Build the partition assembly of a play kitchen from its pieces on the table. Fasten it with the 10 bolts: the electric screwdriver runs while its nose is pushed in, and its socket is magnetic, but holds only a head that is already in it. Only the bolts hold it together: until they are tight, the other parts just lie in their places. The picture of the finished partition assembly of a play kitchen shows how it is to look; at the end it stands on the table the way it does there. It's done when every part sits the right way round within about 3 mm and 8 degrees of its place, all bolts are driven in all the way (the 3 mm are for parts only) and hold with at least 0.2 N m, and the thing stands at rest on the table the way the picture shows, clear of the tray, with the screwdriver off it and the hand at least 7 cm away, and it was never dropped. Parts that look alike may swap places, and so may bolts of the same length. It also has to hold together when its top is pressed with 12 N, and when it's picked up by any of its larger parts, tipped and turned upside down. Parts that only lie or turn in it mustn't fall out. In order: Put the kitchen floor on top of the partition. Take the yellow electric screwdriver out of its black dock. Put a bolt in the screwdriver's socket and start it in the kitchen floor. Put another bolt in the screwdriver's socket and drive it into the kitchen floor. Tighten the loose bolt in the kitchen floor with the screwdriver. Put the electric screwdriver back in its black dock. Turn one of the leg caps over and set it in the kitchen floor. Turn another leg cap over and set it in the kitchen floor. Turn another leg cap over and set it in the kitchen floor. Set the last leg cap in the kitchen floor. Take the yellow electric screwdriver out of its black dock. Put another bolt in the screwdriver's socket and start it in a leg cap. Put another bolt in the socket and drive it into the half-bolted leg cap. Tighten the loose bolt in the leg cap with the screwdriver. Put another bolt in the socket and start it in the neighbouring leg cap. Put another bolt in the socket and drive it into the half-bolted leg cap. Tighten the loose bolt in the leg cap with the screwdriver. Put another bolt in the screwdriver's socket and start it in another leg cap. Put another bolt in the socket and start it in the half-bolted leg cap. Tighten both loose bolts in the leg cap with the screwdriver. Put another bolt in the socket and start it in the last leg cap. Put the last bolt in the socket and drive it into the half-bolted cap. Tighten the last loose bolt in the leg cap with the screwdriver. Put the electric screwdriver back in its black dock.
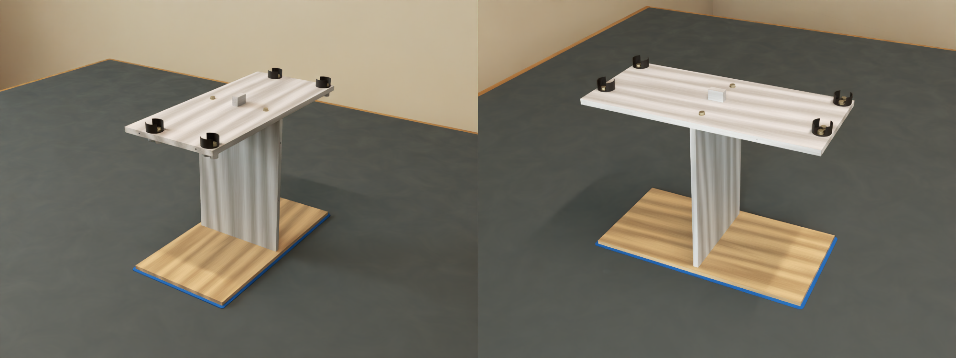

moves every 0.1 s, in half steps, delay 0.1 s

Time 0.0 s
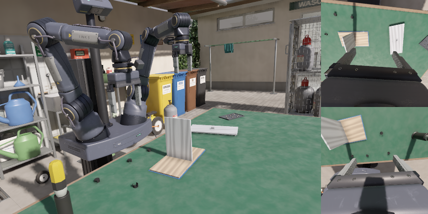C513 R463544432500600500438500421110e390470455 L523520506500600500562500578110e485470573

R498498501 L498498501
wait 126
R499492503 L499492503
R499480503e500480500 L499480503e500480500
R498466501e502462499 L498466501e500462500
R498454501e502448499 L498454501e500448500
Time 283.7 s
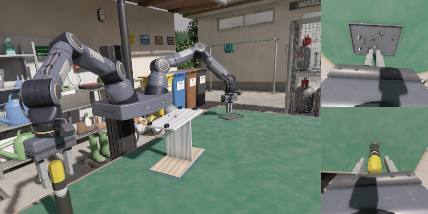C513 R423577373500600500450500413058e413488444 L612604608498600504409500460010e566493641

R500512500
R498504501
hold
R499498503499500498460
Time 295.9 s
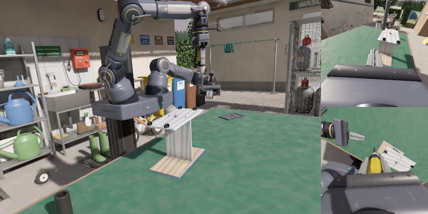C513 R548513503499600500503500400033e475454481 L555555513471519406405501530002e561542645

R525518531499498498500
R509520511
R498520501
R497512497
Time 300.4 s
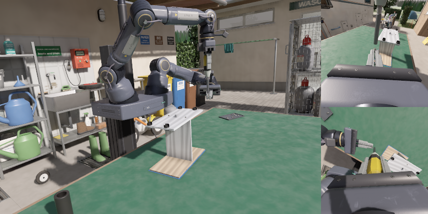C513 R555519511500600500504500400033e481456484 L555555513471519406405501530002e561542645

R503504512
R499504509
R497504503
R496502500
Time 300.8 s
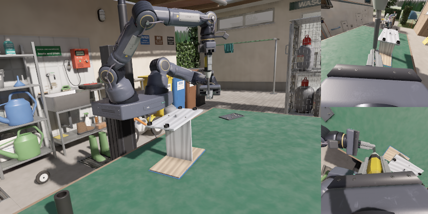C513 R555521513500600500504500400033e482457484 L555555513471519406405501530002e561542645

hold
L497496499
Le504496498
hold
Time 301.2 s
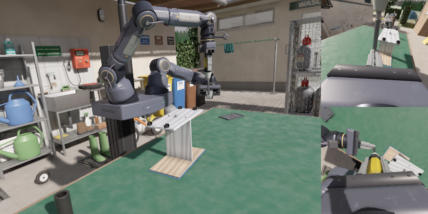C513 R555521513500600500504500400033e482457484 L555555513471520406405501530002e562541645

hold
hold
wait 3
R496500502500508500500
R497500503500528500500
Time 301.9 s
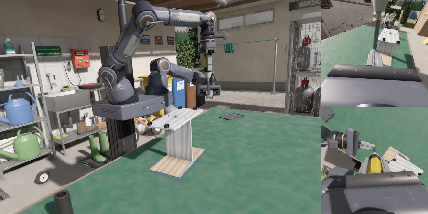C513 R555521513500600500504500400033e482457485 L555555513471520406405501530002e562541645

R497498503500546500500e504498505
R497498499500558500500
R498500496500564500500
R496500495500566500500
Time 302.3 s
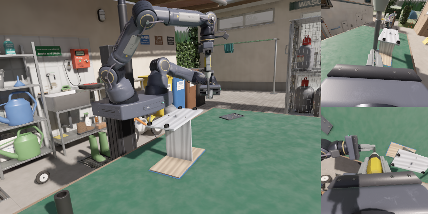C513 R555521513500600500469500405033e482456486 L555555513471520406405501530002e562541645

R493500499500564500500
R491500499500560500500
R494500502500554500500
R497500503500542500500
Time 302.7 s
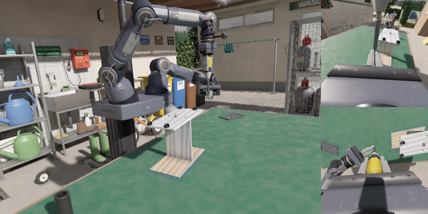C513 R555521513500600500430500428033e481453489 L555555513471520406405501530001e562541645

R499500503
R498500501502496499500
R497500499502468499500
R497500499502440499500e507516480
